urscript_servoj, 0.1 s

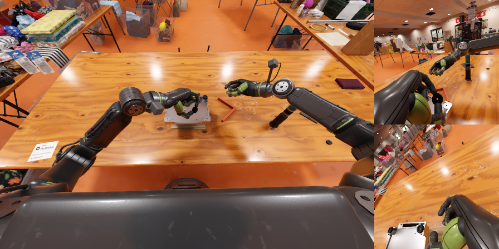R joints 49 62 -60 95 110 -33 45, 532 -191 183, -5 92 -39, 95 -8 -31, 21, tips 17 21 106, 17 72 107, 6 43 74, -10 41 66, -22 39 60. L joints 34 30 -41 126 57 -57 32, 386 -41 226, -9 -62 -78, -74 57 -36, 10, tips 17 -29 107, 18 -63 107, 7 -45 62, -10 -43 56, -21 -42 51. Torso joints 410. Base. Head -1 58. Camera 91 -3 604, 52 -1 -85, -2 -100 0
servoj([0.8636, 1.0844, -1.0425, 1.6639, 1.9224, -0.5738, 0.7895]) # right
rq_move(198) # right
set_thumb([0.017, 0.021, 0.106]) # right
set_index([0.017, 0.072, 0.107]) # right
set_middle([0.006, 0.043, 0.074]) # right
set_ring([-0.010, 0.041, 0.066]) # right
set_little([-0.022, 0.039, 0.060]) # right
servoj([0.5975, 0.5259, -0.7175, 2.2009, 0.9887, -0.9956, 0.5533]) # left
rq_move(228) # left
set_thumb([0.017, -0.029, 0.107]) # left
set_index([0.018, -0.063, 0.107]) # left
set_middle([0.007, -0.045, 0.062]) # left
set_ring([-0.010, -0.043, 0.056]) # left
set_little([-0.021, -0.042, 0.051]) # left
set_torso([0.410])
set_base([0.000, 0.000, 0.0000])
set_head([-0.0237, 1.0186])

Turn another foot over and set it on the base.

servoj([0.7672, 1.1150, -0.9895, 1.7077, 2.0548, -0.5177, 0.7862]) # right
set_little([-0.021, 0.039, 0.059]) # right
servoj([0.5128, 0.4479, -0.6970, 2.1839, 0.8794, -0.9073, 0.6330]) # left
rq_move(255) # left
set_thumb([0.017, -0.036, 0.104]) # left
set_index([0.019, -0.057, 0.104]) # left
set_ring([-0.010, -0.043, 0.055]) # left
set_little([-0.021, -0.041, 0.051]) # left
set_base([0.000, 0.000, 0.0003])
